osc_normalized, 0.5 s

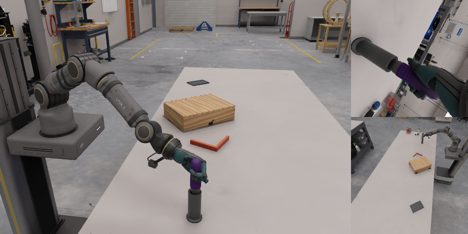R 672 -327 146, 41 -80 -44, 87 49 -8, 0, tips 56 80 66, 17 28 71, 4 22 57. Base. Camera 707 -931 607, -16 90 -40, 99 16 -1

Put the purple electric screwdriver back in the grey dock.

[-0.002, -0.001, -0.035, 0.000, 0.000, 0.000, 1.00, 0.000, 0.000, 0.000, 0.000, 0.000, 0.000, 0.000, 0.000, 0.000, 0.000, 0.000, 0.000]
